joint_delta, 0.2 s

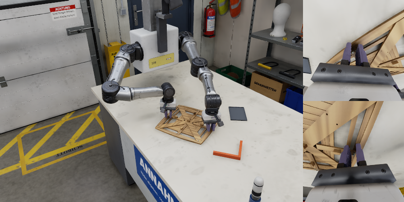R joints 72 45 -89 119 -107 85 -67, 429 -171 33, 0 0 -100, -63 -78 0, 16. L joints 79 -17 -92 14 87 -80 7, 671 -47 31, 0 0 -100, -42 -91 0, 16. Torso joints 233. Base. Camera 1524 -851 896, -77 40 -51, 49 87 -6

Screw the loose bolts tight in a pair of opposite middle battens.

R506501504505507506502500 L508559498628495492569500 B500500500
